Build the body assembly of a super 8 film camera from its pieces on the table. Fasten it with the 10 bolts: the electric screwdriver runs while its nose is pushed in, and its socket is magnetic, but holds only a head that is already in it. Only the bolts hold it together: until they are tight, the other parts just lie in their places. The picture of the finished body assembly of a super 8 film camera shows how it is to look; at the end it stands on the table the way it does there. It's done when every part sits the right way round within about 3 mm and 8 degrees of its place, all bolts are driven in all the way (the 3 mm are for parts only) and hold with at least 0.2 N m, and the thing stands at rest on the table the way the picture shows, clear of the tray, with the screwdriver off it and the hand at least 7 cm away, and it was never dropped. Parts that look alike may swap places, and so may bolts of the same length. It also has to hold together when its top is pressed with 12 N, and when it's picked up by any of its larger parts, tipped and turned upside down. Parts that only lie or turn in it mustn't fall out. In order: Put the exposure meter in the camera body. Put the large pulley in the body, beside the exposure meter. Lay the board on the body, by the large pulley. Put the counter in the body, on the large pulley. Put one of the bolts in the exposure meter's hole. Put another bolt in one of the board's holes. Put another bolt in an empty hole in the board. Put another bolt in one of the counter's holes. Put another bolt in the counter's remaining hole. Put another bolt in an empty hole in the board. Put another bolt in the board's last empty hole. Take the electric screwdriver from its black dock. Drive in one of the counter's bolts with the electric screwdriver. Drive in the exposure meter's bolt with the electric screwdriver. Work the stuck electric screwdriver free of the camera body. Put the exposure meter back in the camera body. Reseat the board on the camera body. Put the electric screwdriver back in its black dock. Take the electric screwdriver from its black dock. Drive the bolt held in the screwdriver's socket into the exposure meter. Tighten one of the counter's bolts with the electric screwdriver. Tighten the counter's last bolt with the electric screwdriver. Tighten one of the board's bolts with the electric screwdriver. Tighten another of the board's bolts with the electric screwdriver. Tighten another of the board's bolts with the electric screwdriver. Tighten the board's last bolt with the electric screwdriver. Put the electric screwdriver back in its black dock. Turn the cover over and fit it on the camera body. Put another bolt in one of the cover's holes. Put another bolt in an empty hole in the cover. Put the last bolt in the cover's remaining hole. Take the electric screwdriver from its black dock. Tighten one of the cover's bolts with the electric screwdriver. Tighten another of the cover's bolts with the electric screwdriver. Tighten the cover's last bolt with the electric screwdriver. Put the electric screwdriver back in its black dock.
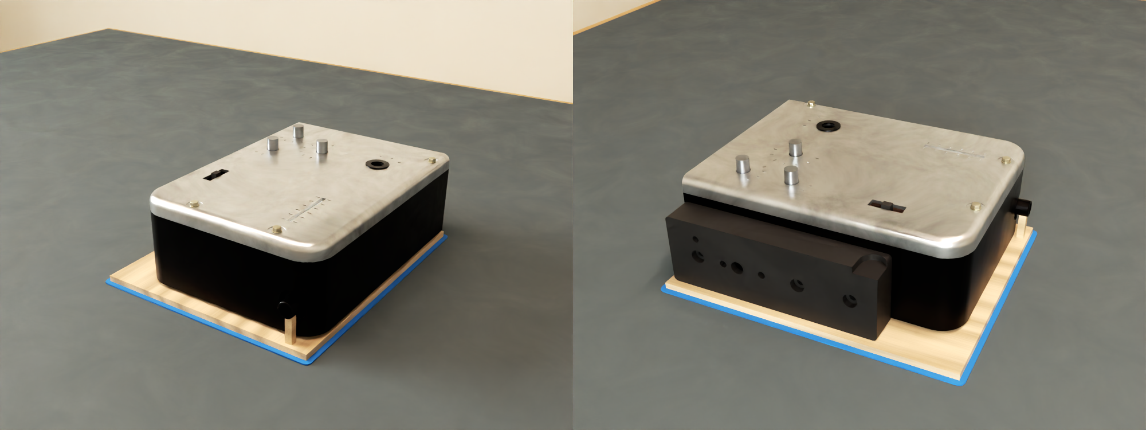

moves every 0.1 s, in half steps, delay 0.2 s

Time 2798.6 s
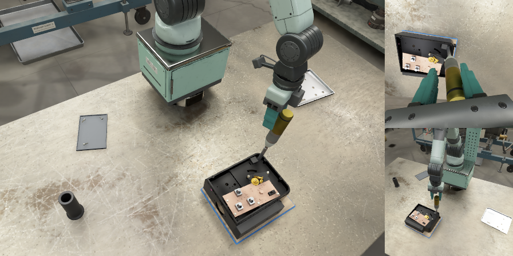C553 R565648368505600492564504577042e524531415

hold
hold
hold
hold
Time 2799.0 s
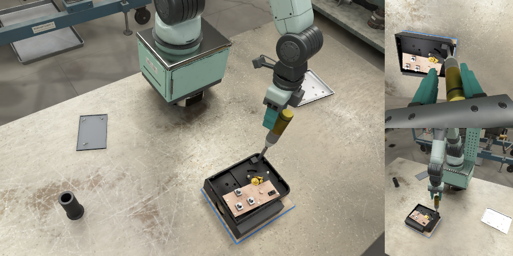C553 R565648368504600492564504577042e524531415

hold
hold
hold
hold
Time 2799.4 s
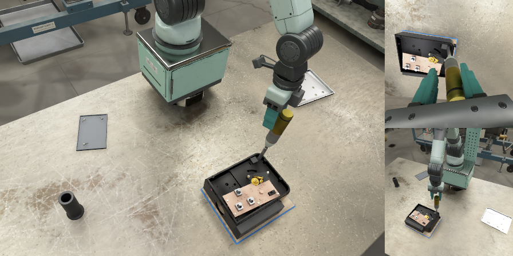C553 R565648368505600492564504577042e524531415

hold
hold
hold
hold
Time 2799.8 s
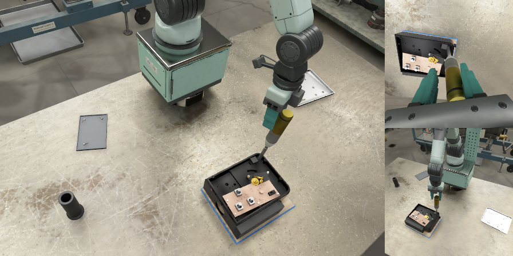C553 R565648368505600492564504577042e524531415

hold
hold
hold
hold
